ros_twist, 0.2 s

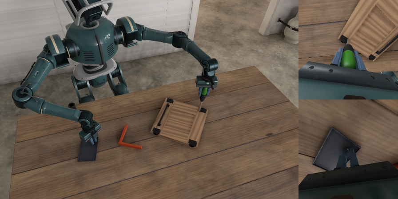R 447 -214 775, 0 0 -100, -40 92 0, 11. L 558 444 925, 1 0 -100, -50 -86 0, 32. Base. Camera 1191 -275 1847, -59 33 -73, 49 87 0

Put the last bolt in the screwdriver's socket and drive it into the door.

right_twist: {linear: {x: -0.001, y: -0.001, z: -0.003}, angular: {x: 0.00, y: 0.00, z: -0.04}}
right_gripper: {position: 0.011}
left_twist: {linear: {x: -0.005, y: 0.001, z: -0.001}, angular: {x: 0.00, y: 0.00, z: 0.00}}
left_gripper: {position: 0.000}
cmd_vel: {linear: {x: 0.000, y: 0.000}, angular: {z: 0.00}}
